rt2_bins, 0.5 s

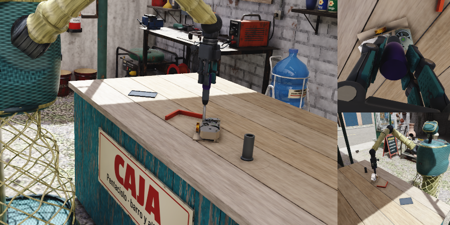R 760 -352 227, 0 0 -100, 89 46 0, 35. Base. Camera -15 -1999 643, 33 89 -30, 94 -33 6

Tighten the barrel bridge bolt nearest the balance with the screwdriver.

0 128 127 141 128 128 128 198 128 128 128
